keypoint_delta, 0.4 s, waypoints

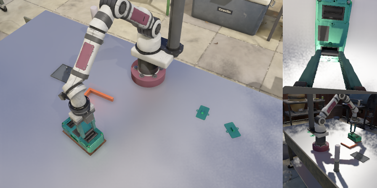R -211 843 522, 0 100 0, 65 0 76, 43. Camera 936, -1 77 64, 100 1 0

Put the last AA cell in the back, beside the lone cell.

R499511500505499504497499495
